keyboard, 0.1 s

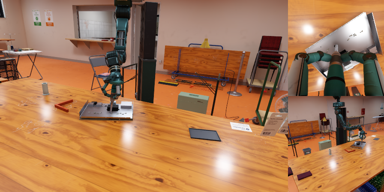R -167 376 996, -13 99 -1, -53 -5 85, 24, tips 0 -21 136, 19 11 136, -16 9 136. Base. Camera 494, 2 34 94, 100 -5 0

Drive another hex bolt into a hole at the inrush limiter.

> d3 j1 x15 thumb 0 0 -1 index 1 0 0
